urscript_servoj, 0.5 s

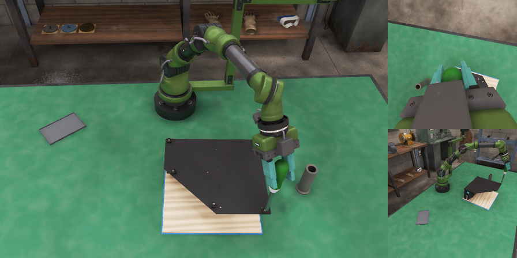R joints -28 37 -13 50 -11 76 -26, 579 232 308, 46 19 -87, 38 -93 0, 40. Camera 1041 -29 1005, -67 7 -74, 8 100 3
servoj([-0.4842, 0.6468, -0.2232, 0.8644, -0.1952, 1.3182, -0.4485])
rq_move(145)

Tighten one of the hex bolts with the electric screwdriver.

servoj([-0.4906, 0.6190, -0.2198, 0.9383, -0.1813, 1.2610, -0.4319])
rq_move(172)
